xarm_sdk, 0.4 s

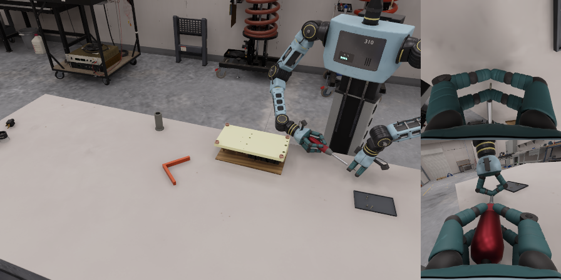R 366 24 61, 7 99 -15, 98 -10 -17, 7, tips 19 -13 130, 19 11 129, -19 9 128, -19 -11 128. L 384 194 17, -3 -20 -98, 99 -12 -1, 0, tips 19 5 109, 19 -6 109, -19 -5 107, -19 4 108. Base. Camera 1558 374 929, -62 -52 -59, -65 76 0
right.set_servo_cartesian([365.7, 23.8, 61.2, -131.5, -76.8, 36.7])
right.set_gripper_position(53)
right.move_thumb(19.1, -12.5, 129.6)
right.move_index(18.6, 10.6, 128.6)
right.move_middle(-18.6, 8.7, 127.7)
right.move_ring(-18.6, -10.9, 128.4)
left.set_servo_cartesian([384.0, 194.3, 16.7, -179.7, 11.9, 83.4])
left.set_gripper_position(0)
left.move_thumb(18.6, 5.5, 108.7)
left.move_index(18.6, -6.3, 108.8)
left.move_middle(-18.6, -4.6, 107.5)
left.move_ring(-18.6, 4.0, 107.6)
base.move(0.0, 0.0, 0.0)

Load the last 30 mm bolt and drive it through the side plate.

right.set_servo_cartesian([365.4, 24.1, 61.9, -131.6, -76.6, 36.8])
right.set_gripper_position(0)
right.move_thumb(18.1, -5.6, 126.4)
right.move_index(18.6, -1.7, 123.3)
right.move_middle(-18.6, -2.1, 122.5)
right.move_ring(-18.6, 3.0, 121.5)
left.set_servo_cartesian([381.9, 190.4, 17.4, -179.7, 11.9, 83.4])
left.move_thumb(18.6, 3.4, 107.5)
left.move_index(18.6, -3.0, 106.3)
left.move_middle(-18.6, -3.0, 106.4)
left.move_ring(-18.6, 2.2, 106.3)
